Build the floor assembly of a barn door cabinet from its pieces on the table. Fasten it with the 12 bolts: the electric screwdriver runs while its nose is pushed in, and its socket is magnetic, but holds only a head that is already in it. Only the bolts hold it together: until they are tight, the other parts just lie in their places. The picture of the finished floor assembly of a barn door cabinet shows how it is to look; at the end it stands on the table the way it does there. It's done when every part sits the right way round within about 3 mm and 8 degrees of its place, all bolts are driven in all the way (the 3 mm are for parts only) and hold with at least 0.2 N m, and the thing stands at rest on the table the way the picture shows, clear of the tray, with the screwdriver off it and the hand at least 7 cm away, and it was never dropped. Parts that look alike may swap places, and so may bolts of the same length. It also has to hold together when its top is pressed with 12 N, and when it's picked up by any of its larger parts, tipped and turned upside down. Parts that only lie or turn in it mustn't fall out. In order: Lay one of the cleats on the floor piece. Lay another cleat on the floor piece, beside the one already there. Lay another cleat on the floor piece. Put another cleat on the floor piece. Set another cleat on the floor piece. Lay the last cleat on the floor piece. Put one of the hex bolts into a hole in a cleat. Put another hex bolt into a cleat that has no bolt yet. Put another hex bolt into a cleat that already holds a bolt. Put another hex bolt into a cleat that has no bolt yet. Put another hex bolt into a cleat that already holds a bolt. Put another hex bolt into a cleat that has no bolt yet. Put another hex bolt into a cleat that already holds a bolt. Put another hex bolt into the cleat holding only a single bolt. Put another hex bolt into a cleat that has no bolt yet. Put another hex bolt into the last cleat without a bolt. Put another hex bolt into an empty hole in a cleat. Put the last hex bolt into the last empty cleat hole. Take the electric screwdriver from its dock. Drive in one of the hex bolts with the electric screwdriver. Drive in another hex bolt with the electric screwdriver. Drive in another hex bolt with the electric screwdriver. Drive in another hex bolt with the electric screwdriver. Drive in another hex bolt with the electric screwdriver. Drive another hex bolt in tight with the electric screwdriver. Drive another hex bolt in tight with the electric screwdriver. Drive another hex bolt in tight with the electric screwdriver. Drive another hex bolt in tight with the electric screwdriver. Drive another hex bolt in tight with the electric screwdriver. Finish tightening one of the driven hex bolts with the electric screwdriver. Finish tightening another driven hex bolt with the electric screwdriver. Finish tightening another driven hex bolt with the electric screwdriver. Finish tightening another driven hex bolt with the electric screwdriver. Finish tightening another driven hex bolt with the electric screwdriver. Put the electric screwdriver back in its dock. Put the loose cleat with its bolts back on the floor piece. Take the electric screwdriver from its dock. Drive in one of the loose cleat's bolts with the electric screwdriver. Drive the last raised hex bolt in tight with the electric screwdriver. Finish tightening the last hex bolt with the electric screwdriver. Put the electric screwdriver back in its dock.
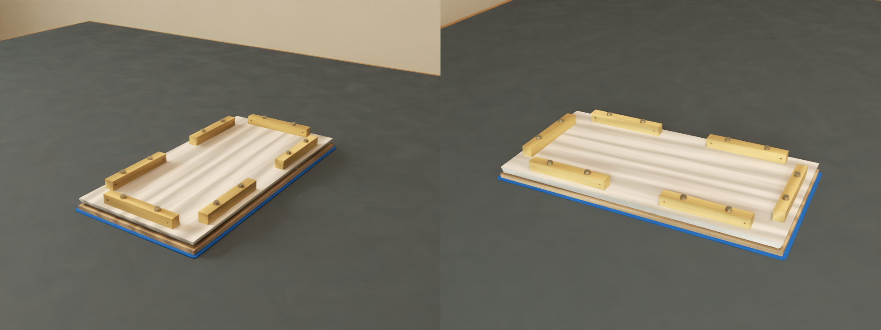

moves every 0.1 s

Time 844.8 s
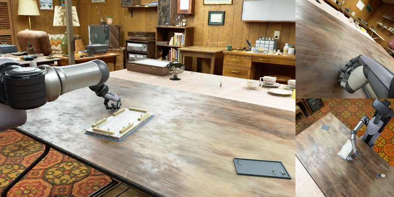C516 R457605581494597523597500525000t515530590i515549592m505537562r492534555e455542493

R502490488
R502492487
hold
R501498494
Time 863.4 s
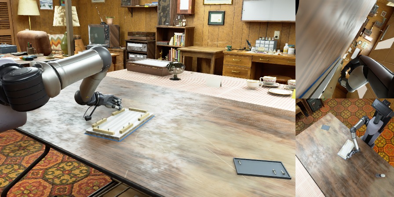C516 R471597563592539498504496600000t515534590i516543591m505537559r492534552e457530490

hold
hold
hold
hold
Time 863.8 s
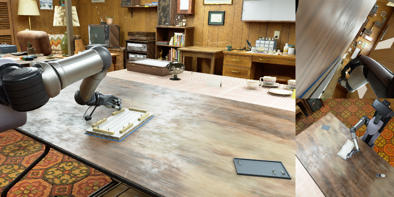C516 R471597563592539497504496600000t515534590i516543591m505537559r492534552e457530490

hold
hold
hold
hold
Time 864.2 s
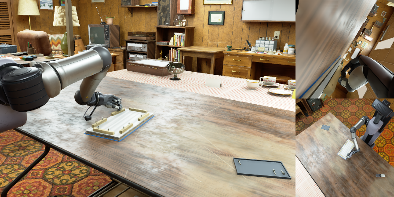C516 R471597563592539497504496600000t515534590i516543591m505537559r492534552e457530490

hold
hold
hold
hold
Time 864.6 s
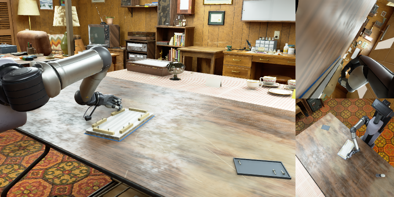C516 R471597563592539497504496600000t515534590i516543591m506537559r492534552e457530490

hold
hold
hold
hold
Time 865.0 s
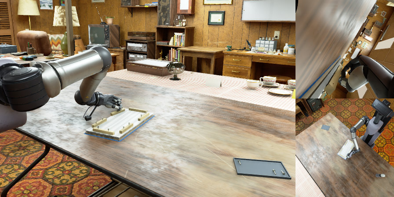C516 R471597563592539498504496600000t515534590i516543591m505537559r492534552e457530490

hold
hold
hold
Rt500499500i500502500m500500501r500500501
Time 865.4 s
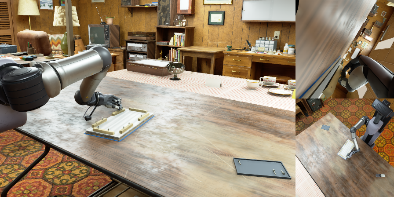C516 R471597563592539497504496600000t515534590i516543591m505537559r492534552e457530490

Rt500496501i499505501m500500503r500500503
Rt500495501i499507501
hold
hold
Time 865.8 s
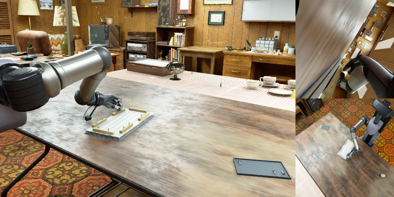C516 R471597563592539497504496600001t515530591i515549592m505537562r492534555e457530490

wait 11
R499498499
R497496499501500502500
R495492500501500506500
R493486500502500511500
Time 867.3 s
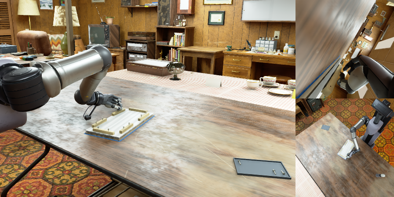C516 R471596563591541498504496600002t515529591i515550592m505537562r492534555e458529490

R493482500502500516500
R495480499502501520500
R498481500502502522500
R499485500501503523500
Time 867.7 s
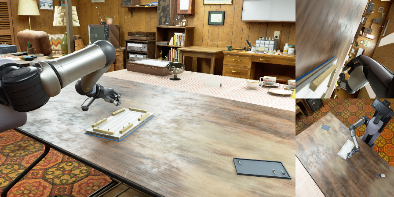C516 R469592563584555498506495600002t515529591i515550592m505537562r492534555e462524485

R500490501499504523500
R501494500498504523500
R501496500498504520500e513503488
R500497500498503516500
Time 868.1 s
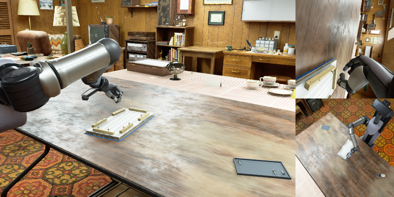C516 R468590563565575494511498599002t515529591i515550592m505537562r492534555e467523481

R500498500499503511500
hold
R499500500500501503500
hold
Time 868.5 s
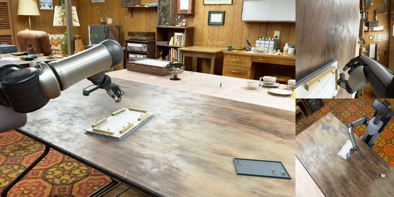C516 R468590563558581492514500599002t515529591i515550592m505537562r492534555e468524480

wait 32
R499500500
R499501500
hold
hold
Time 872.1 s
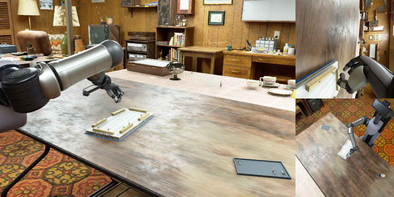C516 R468590563557582492514500599002t515529591i515550592m505537562r492534555e468524480

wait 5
Rt500499500i500501501m500500501
Rt500493506i499508508m499500508
Rt500482513i500522514m499508526
Rt499469513i501532511m499532539
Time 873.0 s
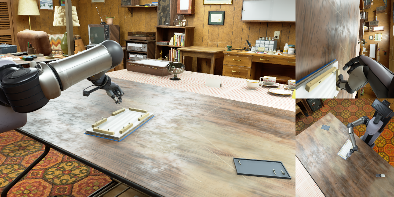C516 R468590563557582492514500599014t515522597i514560601m504537573r492534555e468524480

Rt499470506i505528503m500545533
Rt498479500i503514499m501542517
Rt499489498i504506499m501526503
Rm501512499
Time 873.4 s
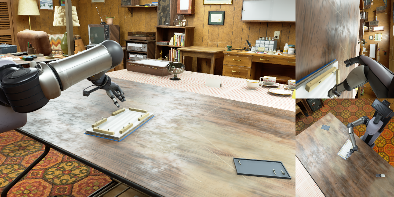C516 R468590563557582492514500599081t513491604i518586605m505584606r492534555e468524480

hold
hold
Rm500501500
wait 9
R499499500500499500500t500506501i500493500m500493500
R499498499499497498500t500512501i500488500m500488500
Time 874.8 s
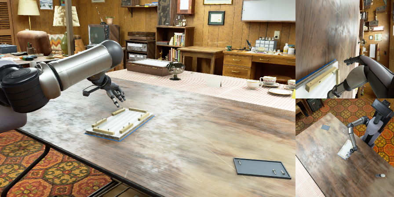C516 R468590563557582492514500599081t513491604i520586605m505588605r492534555e468524480

R499496499499493496500t500513501i500489500m500488500
R498494498499488493500t500513500i500489500m500488500
R496492497500484491500t499512500i500488500m500488500
R495492496500481490500t499513500i500488500m500488500
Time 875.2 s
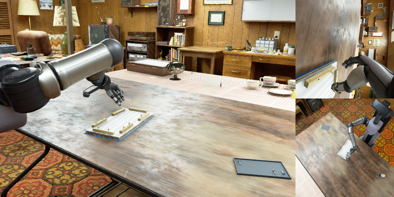C516 R468589563562578498503500600051t513507605i520570605m505572605r492534555e469523478

R494492495501478490500t500507500i500497500m500491500
R493493494501477492500t501508499i500498499m500497499
R493493493501476495500t502518496i499491498m500493498r500500498
R492494493500476498500t502529491i499484497m499487496e516496477
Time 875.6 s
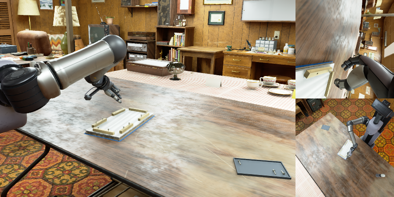C516 R467587562568572512483500599035t513517604i520564605m505564605r492534555e472520473

R493495493499475502500t503529489i499483496m499485495r500500498
R493497494497476506500t499488503i501504502m500502502r500500502
R494499494495477509500i501510503e506486482
R494500494493479511500
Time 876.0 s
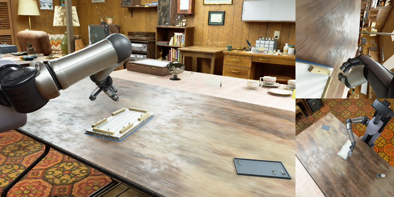C516 R464586561559575529455501589018t514527603i520557605m505557604r492534555e476518466

R489504494490479513500t499491502e481465501
R490504495491483513500e452447518
R498496502496488511500
R504491504497492509500e431453530
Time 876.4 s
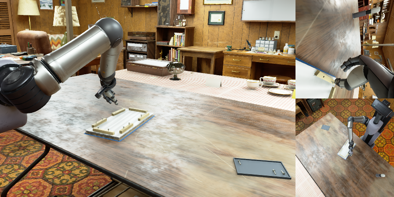C516 R461588559542585532437502578030t513518605i520560605m505560605r492534555e466505470

R505491502494491510500e440473529
R502497498489488512500
R499502496484486514500
R498502497483486514500
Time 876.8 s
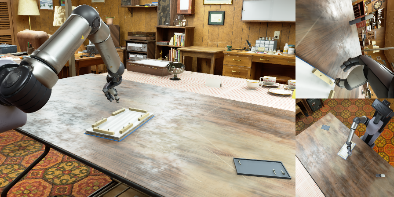C516 R462586560528591529429499570030t513518605i520560605m505560605r492534556e449499479

R498502498482486514500
R498503499482486513500
R499503500483487513500
R499504500483487512500
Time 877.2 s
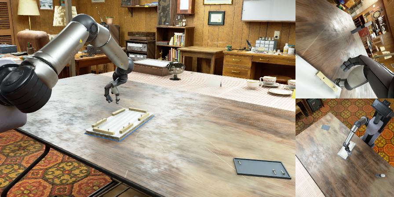C516 R461588559511598514419500559030t513518605i520560605m505560605r492534555e447506486

R499503500486490509500
R499502500489492507500
R499501499493495504500
hold
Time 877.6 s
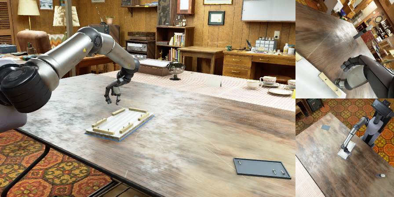C516 R461589559501600502414500551030t513518605i520560605m505560605r492534555e449515490

hold
R499499500
hold
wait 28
R500500499t500502500i500499500
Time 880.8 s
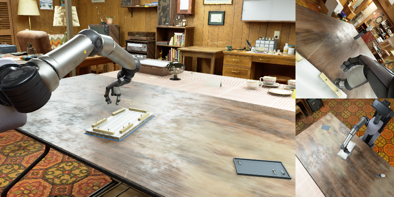C516 R461589559500600500413500550030t513518605i520560605m505560605r492534555e449517491

R504503497501500502500t500503500m500499500r500500499
R508507494503500504500
R512514492504500507500t500502500i500499500r500500498
R513518491504500507500t500502500i500499500m500499500
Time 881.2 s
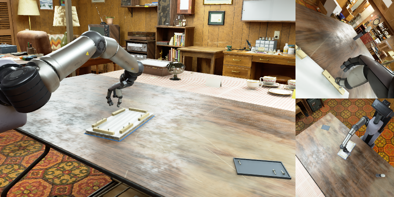C516 R463591558497600503413496550026t513521605i520559605m505559605r492534554e452518490

R511520493503500506500i500498500m500499500
R508519496t499500500i500499500m500499500r500500502
R503514498t500499500m500499500
R501510499501500500500
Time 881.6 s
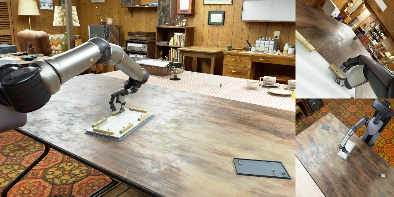C516 R466597556491599505414490550024t512521605i520558605m505558605r492534555e457523489

hold
hold
hold
hold
Rt500505500i500495500m500495500
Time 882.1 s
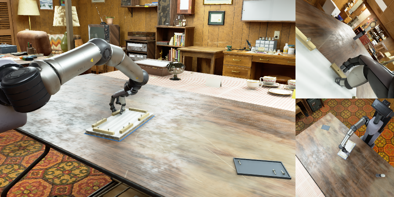C516 R466598556492599506414490550024t513521605i520558605m505558605r492534556e457524489

hold
Rt500505500i500495500m500495500
Rt500505500i500495500m500495500
Rt500505500i500495500m500495500
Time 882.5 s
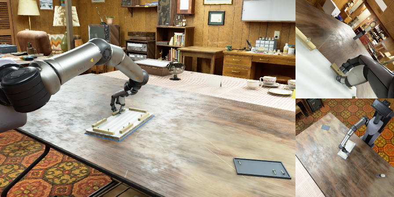C516 R466598556492599506414490550013t513526605i520552605m505552605r492534556e457524489

Rt500505500i500494500m500495500
Rt500500499i500494500m500495500
Rt500502499i500498499m500499499
Rt500504499i499498499m500499499r500500499
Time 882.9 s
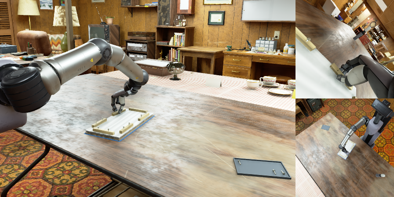C516 R466598556492599506414490550005t513529604i520546605m505547605r492534556e457524489

Rr500500498
hold
hold
Rt500501500
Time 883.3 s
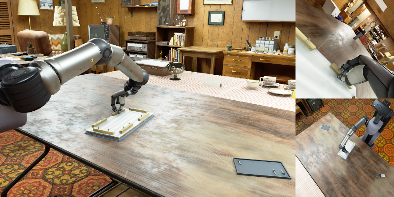C516 R466598556492599506414490550003t513531604i519547605m505547605r492534554e457524489

hold
hold
hold
hold
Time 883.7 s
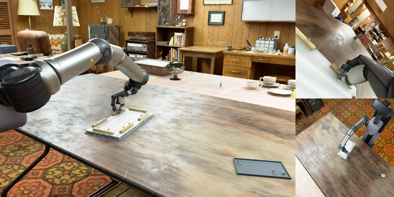C516 R466598556492599506414490550004t513531604i519547605m505547605r492534554e457524489

hold
Rt500502499
hold
hold
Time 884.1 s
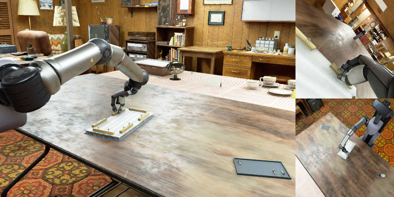C516 R466598556492599506414490550003t513531604i519547605m505547605r492534554e457524489

hold
hold
hold
hold
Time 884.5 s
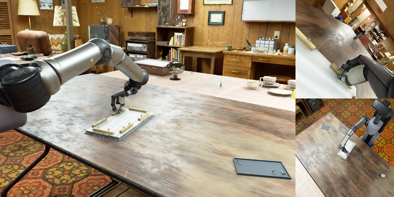C516 R466598556492599506414490550003t513531604i519547605m505547605r492534554e457524489

hold
hold
hold
hold
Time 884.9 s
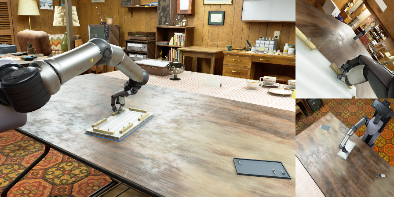C516 R466598556492599506414490550003t513531604i519547605m505547605r492534554e457524489

hold
hold
hold
hold
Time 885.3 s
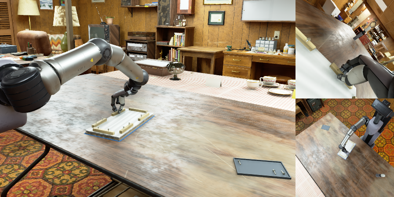C516 R466598556492599506414490550004t513531604i519547605m505547605r492534554e457524489

hold
hold
hold
hold
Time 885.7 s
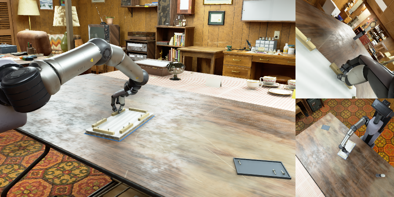C516 R466598556492599506414490550003t513531604i519547605m505547605r492534554e457524489

hold
hold
hold
hold
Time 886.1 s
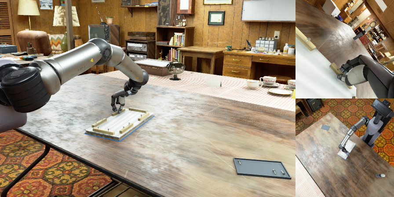C516 R466598556492599506414490550003t513531604i519547605m505547605r492534554e457524489

hold
hold
R499498500
R499497500
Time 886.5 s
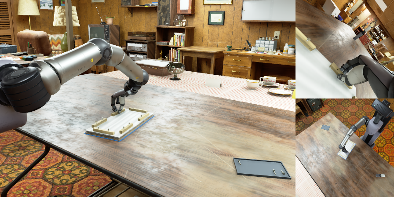C516 R466598556492599506414490550003t513531604i519547605m505547605r492534554e457524489

R499496500500499499500
R499494500499498498500
R499494499498496496500
R500494499497494494500
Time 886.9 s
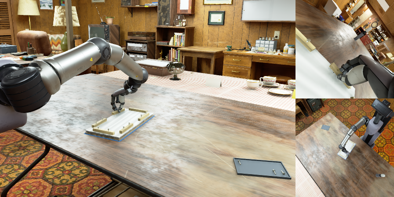C516 R466597556494600504412492547003t513531604i519547605m505547605r492534554e456523489

R500495499496494493500
R500496499497494494500
R499498499498496495500
hold
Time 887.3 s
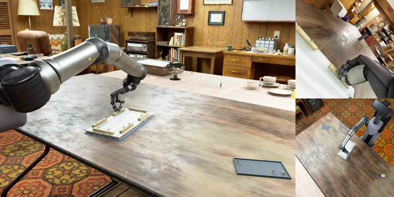C516 R466596556500600501409499542001t513532604i519546605m505547605r492534554e454523490

R499499499499499499500
R499499500500500501500
hold
hold
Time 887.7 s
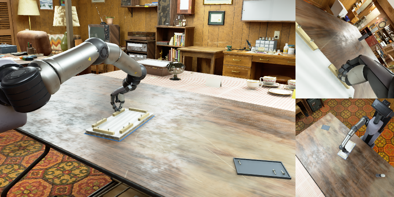C516 R466596556499600501409499542001t513533604i519546605m505547605r492534554e454523491

hold
hold
hold
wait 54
R499497499t501508497i500496498m500496498r500500499
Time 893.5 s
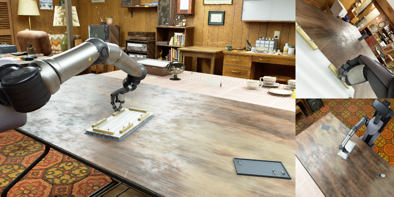C516 R466596556499600501409499542001t513533604i519546605m505547605r492534554e454523490

R498494500t502518493i499491496m500491496r500500498
R494487502t501513495i499494498m500494497
R488480505t500498500i500504500m500505500r500500501
R484477507t499485502i501511501m501513502r500500503
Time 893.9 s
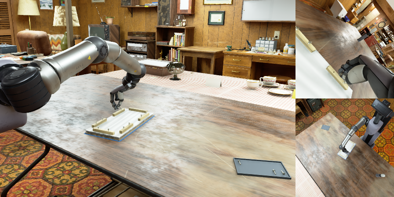C516 R465593556499600501409499542000t513538602i520545604m505544603r492534552e453522490

R483478508t499482503i501513501m500514502
R487484506i500511501
R492490504
R496495501
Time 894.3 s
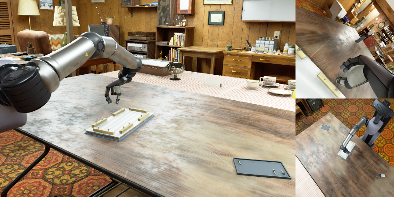C516 R461587559499600501409499542024t512521605i520558605m506558605r492534555e451519491

Rm500501500
hold
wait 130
R499500500
R499501499
